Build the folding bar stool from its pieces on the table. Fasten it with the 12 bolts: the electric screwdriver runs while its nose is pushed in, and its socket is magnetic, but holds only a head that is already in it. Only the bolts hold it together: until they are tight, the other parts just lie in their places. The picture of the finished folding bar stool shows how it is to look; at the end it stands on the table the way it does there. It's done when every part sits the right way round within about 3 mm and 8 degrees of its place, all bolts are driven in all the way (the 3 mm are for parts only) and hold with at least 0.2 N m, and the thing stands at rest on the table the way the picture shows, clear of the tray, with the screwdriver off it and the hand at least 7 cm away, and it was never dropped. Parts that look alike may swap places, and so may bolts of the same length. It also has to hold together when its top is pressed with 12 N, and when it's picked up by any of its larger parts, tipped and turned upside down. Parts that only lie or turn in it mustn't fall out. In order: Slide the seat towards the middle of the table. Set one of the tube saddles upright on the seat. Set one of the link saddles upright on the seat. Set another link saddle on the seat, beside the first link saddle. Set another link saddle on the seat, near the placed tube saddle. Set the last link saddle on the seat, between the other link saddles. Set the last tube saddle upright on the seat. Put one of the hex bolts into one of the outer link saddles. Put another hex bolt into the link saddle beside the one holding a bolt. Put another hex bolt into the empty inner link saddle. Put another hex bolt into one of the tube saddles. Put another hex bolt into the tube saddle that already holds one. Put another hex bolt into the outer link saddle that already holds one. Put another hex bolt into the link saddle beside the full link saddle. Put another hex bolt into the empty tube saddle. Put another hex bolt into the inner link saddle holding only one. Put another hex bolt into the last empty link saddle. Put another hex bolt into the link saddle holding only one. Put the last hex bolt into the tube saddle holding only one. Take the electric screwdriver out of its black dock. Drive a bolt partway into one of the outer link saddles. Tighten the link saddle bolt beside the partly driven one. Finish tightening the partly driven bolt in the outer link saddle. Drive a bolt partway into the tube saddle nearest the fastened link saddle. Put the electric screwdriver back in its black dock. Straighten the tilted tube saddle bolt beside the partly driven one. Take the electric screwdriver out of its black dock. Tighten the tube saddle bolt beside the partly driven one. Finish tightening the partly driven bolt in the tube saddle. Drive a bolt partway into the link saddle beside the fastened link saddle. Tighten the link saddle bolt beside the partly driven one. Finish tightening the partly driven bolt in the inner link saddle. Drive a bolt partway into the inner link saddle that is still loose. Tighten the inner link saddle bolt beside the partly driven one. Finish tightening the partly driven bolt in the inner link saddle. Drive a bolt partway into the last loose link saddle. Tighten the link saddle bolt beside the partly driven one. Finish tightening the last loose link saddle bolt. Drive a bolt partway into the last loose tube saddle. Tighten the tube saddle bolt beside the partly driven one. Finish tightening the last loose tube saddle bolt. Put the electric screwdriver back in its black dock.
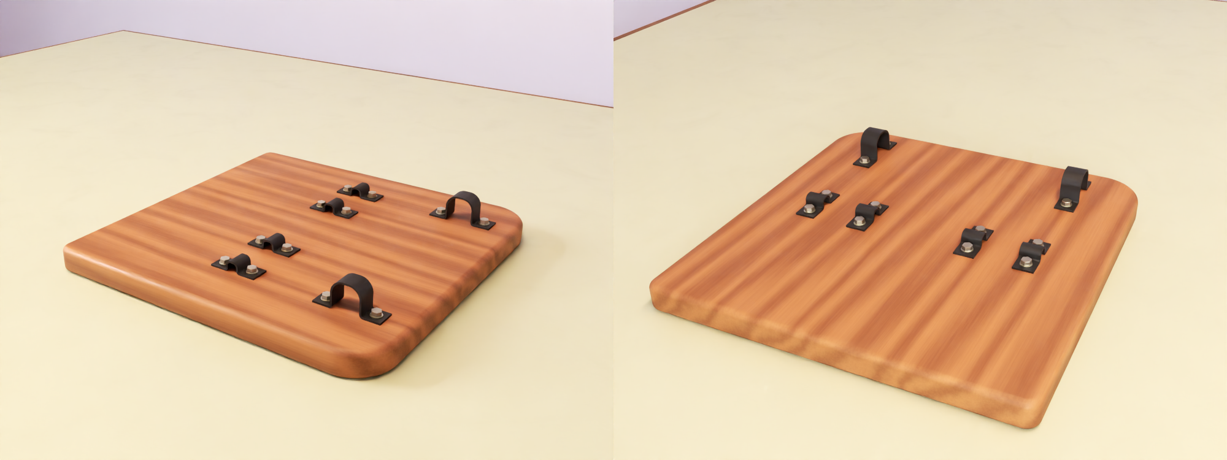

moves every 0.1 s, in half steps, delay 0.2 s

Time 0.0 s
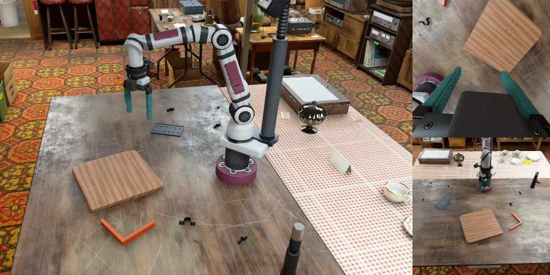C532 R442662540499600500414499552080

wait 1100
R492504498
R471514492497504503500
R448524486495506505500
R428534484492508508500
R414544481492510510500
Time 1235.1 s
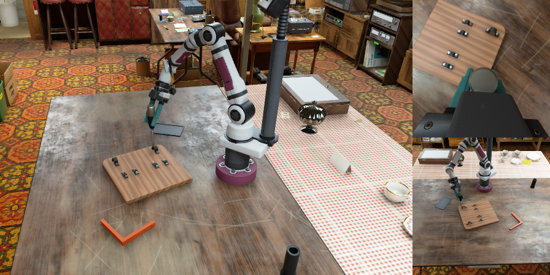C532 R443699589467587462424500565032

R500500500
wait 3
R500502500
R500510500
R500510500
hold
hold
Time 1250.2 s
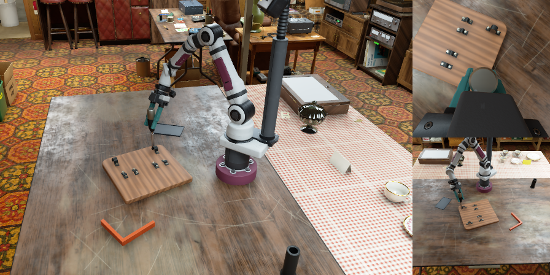C532 R443703589467587462424500565032

R504468493
R510476482
R517482471
R522488464
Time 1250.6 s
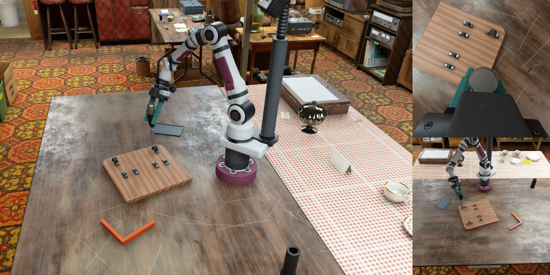C532 R443696588467587462424500565032

R521496468
R518502475
R510502484
hold
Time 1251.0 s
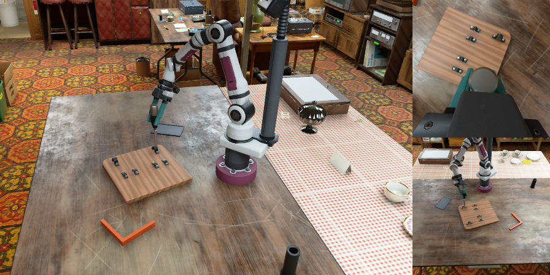C532 R447695581467587463424499565032

hold
hold
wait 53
R502502500
R502512500
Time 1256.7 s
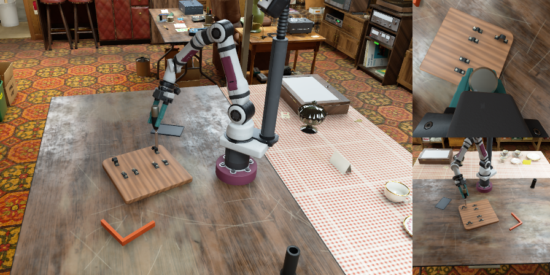C532 R448695580467587462424500565032

R500520500
R498520500
R498518498
R500514500
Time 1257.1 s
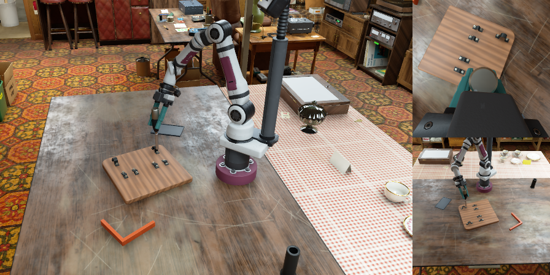C532 R448698580467586462424500565032

R500510500
hold
hold
hold
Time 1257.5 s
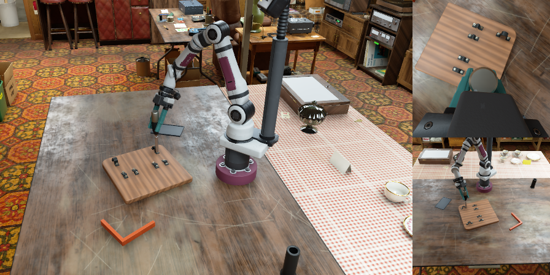C532 R448701579467587462424500565032

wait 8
R502498502
R501498506
R499498506
hold
hold
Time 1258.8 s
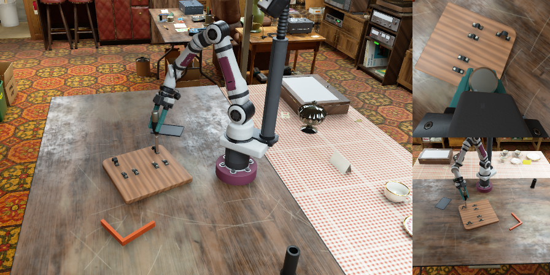C532 R448701580467587462424500565032

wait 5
R500502500
R500506500
R500508500
R500508500
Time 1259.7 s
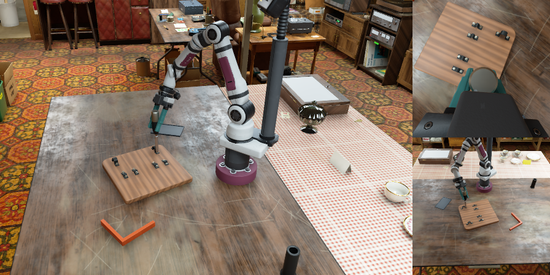C532 R448701580467587462424500565032

R500508500
hold
hold
R500504500
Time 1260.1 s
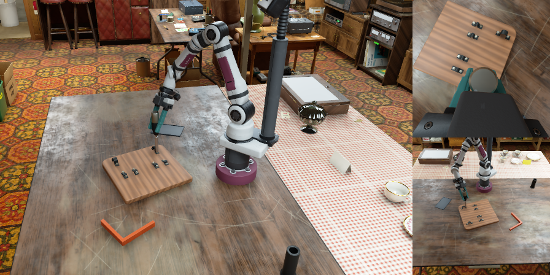C532 R448702580467587462424500565032

hold
R500504500
R500504500
hold
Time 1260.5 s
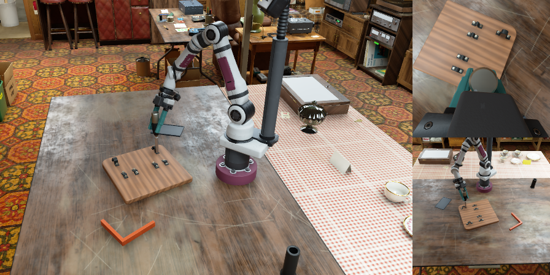C532 R448703580467587462424500565032

R500506500
hold
hold
hold
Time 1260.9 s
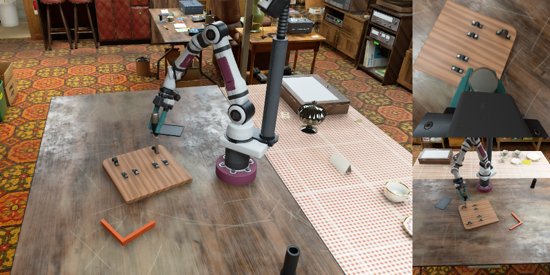C532 R448703580467586462424500565032

hold
hold
hold
hold
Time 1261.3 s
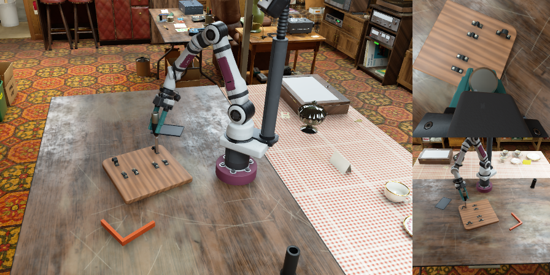C532 R448703580467586462424500565032

R500504500
hold
R500504500
hold
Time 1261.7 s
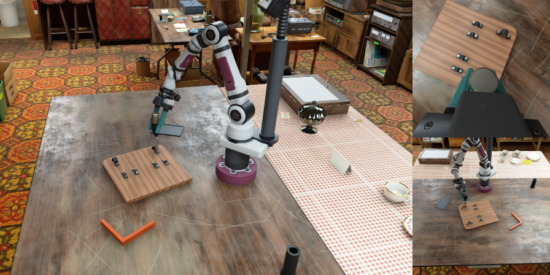C532 R448703580467586462424500565032

R500506500
hold
R500504500
hold
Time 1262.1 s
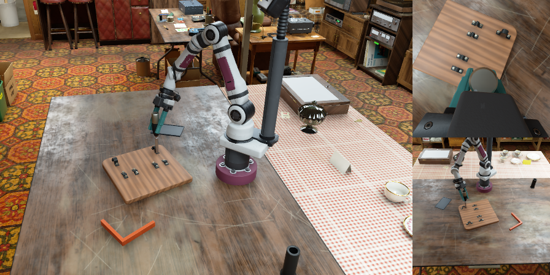C532 R448703580467586462424500565032

hold
hold
hold
hold
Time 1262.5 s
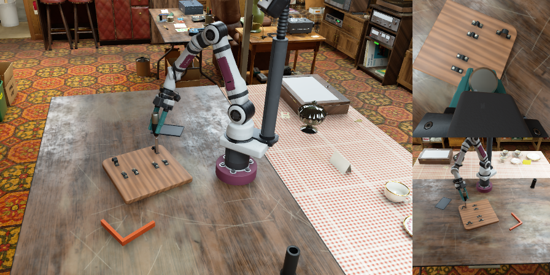C532 R448703580467586462424500565032

hold
hold
hold
hold
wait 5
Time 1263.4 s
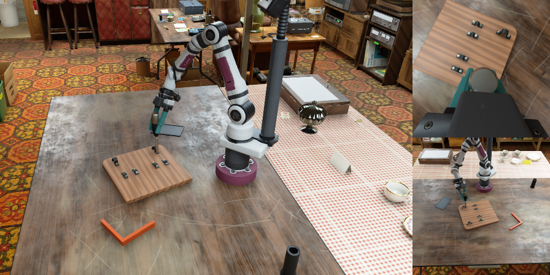C532 R448703580467586462424500565032

hold
hold
hold
hold
hold
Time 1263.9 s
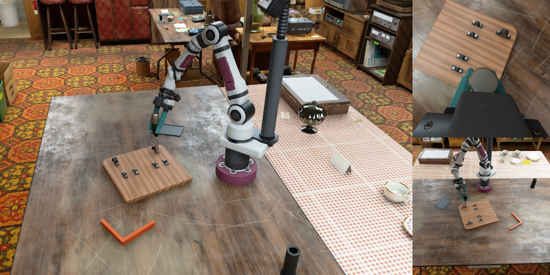C532 R448703580467586462424500565032

hold
hold
hold
hold
hold
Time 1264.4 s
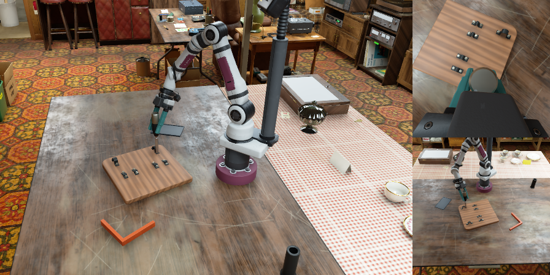C532 R448703580467586462424500565032

hold
hold
hold
hold
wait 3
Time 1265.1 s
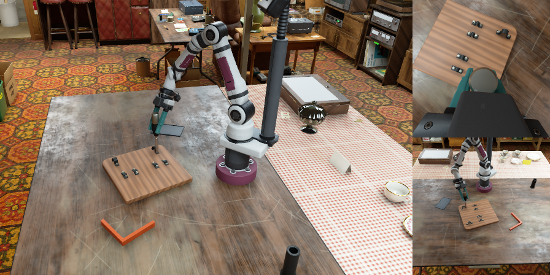C532 R448703580467586462424500565032

hold
hold
hold
hold
hold
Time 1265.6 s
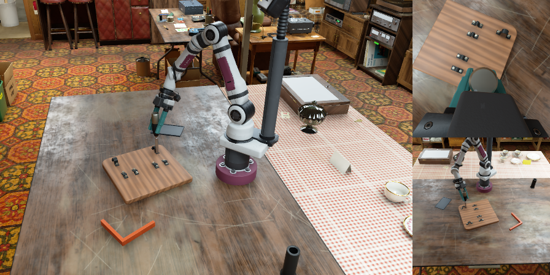C532 R448703580467586462424500565032

hold
hold
hold
hold
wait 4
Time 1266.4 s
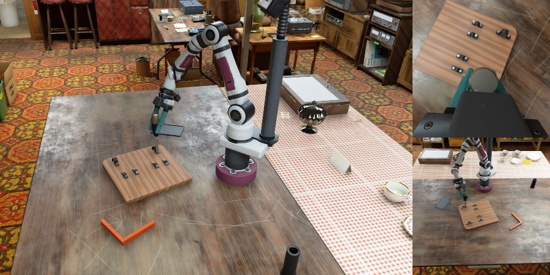C532 R448703580467586462424500565032

hold
hold
hold
hold
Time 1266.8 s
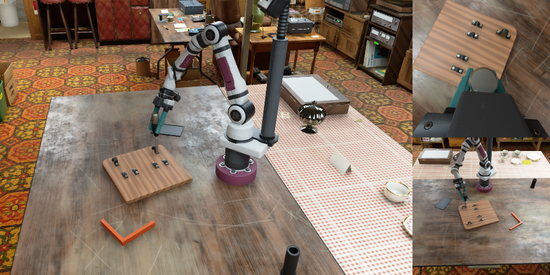C532 R448703580467586462424500565032

hold
hold
hold
hold
hold
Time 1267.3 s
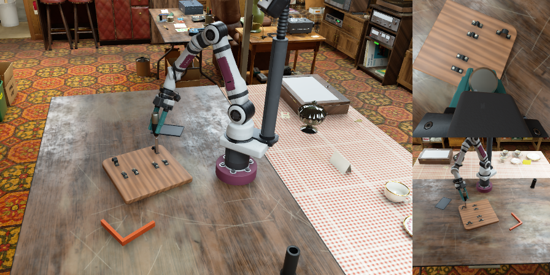C532 R448703580467586462424500565032

hold
hold
hold
hold
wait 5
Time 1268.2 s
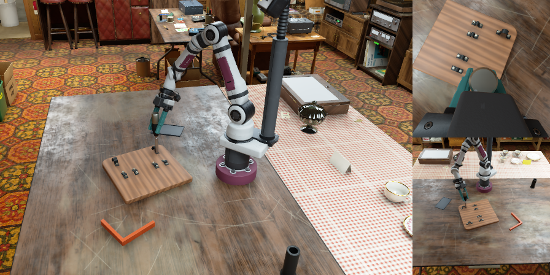C532 R448703580467586462424500565032

hold
hold
hold
hold
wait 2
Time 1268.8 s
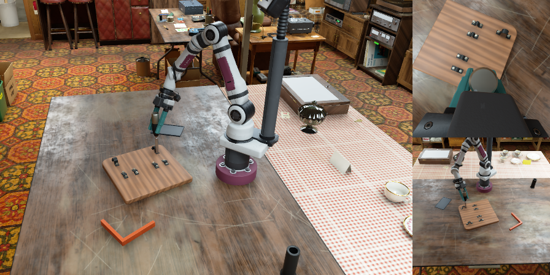C532 R448703580467586462424500565032

hold
hold
hold
hold
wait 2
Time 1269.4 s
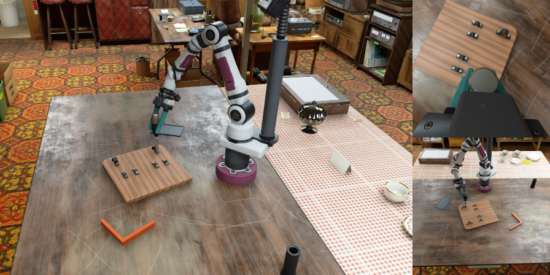C532 R448703580467586462424500565032

hold
hold
hold
hold
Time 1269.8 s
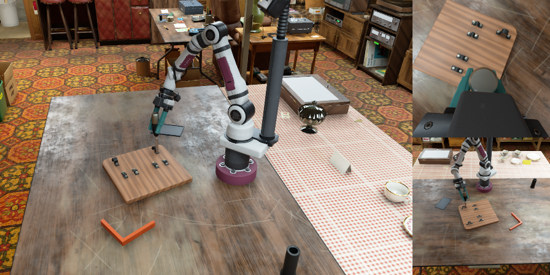C532 R448703580467586462424500565032

hold
hold
hold
hold
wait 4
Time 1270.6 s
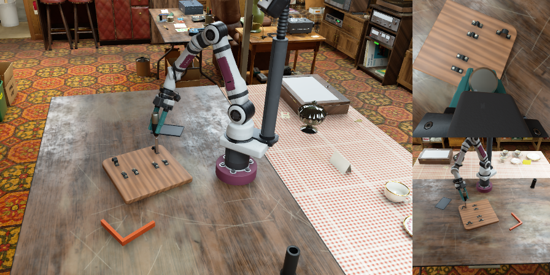C532 R448703580467586462424500565032

hold
R500500500
R500486500
R500474500
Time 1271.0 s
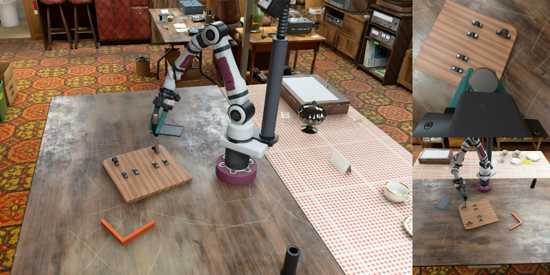C532 R448703580467586462424500565032

R500464500
R499462494500498502500
R492462480501492504500
R488466461503482505500
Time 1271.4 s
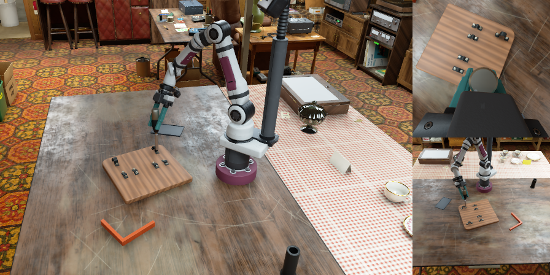C532 R448698580467587462424500565032

R491472437503474505500
R500480416501468504500
R512496408498466500500
R522510419497470497500
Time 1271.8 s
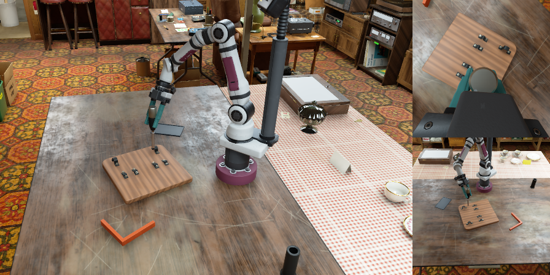C532 R446692570470587460416495554032

R523520440495478495500
R521520462495486495500
R513512480497494495500
hold
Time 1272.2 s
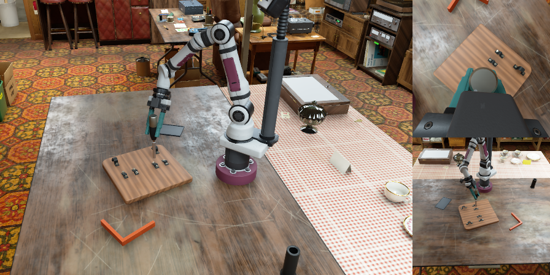C532 R450694555480586454407498537032

hold
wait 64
R500506500
R502514500
R502516500
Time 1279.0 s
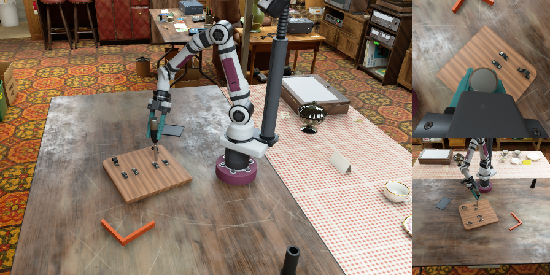C532 R451695554482586453406500535032

R502516500
R502514500
R502510500
R502506500
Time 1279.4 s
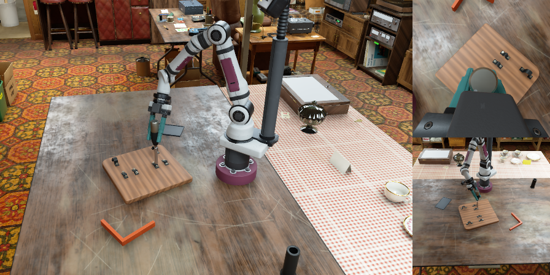C532 R452698554482586453406500535032

hold
hold
hold
hold
